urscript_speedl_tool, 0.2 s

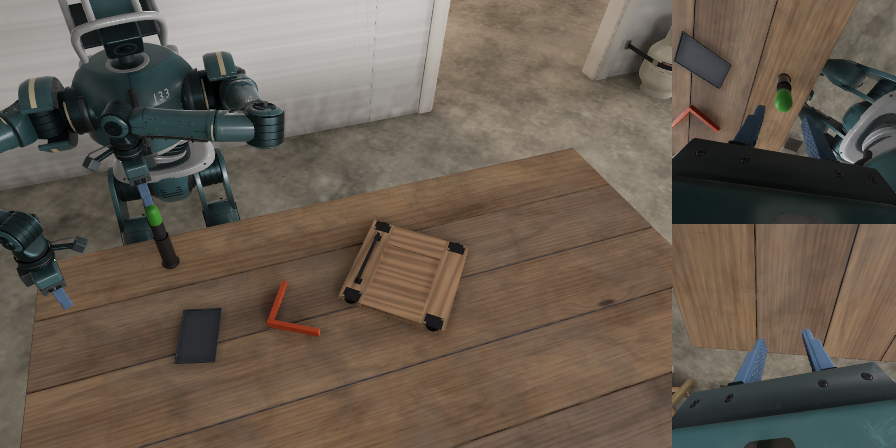R -607 924 645, 0 100 0, 59 0 -81, 50. L -453 822 865, -1 100 -1, -45 0 89, 52. Base. Camera 1847, 0 73 68, 100 0 0

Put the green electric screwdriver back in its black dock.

halt
